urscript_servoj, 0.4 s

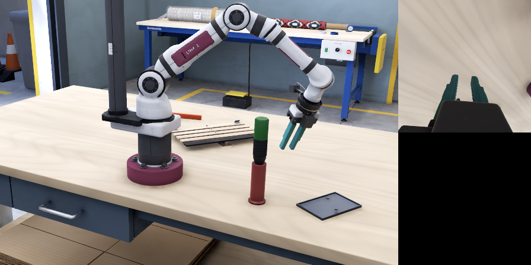R joints 73 45 85 -7 82 30, 178 -358 103, 16 36 -92, -73 67 14, 23. Camera -1171 -719 600, 85 42 -32, 44 -90 2
servoj([1.2692, 0.7845, 1.4763, -0.1250, 1.4328, 0.5213])
rq_move(181)

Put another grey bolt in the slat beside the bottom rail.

servoj([1.3367, 0.8460, 1.3620, -0.2773, 1.2687, 0.7268])
